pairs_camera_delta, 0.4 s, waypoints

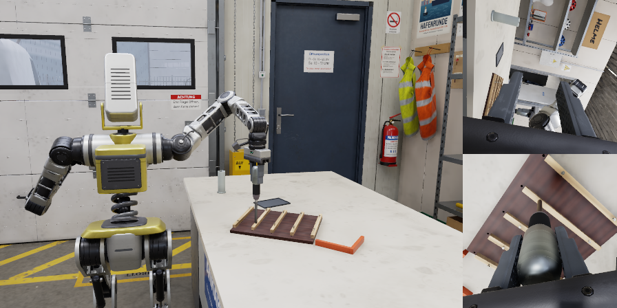R 96 97 1411, 0 98 17, -52 -15 84, 35. L -566 13 1807, 98 -3 20, 0 -98 -17, 40. Base. Camera 1301, 0 -98 -17

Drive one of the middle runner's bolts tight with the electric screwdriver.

R: position x=+0 y=-4 z=+0 rotation rx=-0.1 ry=-1.6 rz=-0.4 grip=-10 | L: position x=+0 y=+0 z=+0 rotation rx=-0.1 ry=+0.0 rz=+0.0
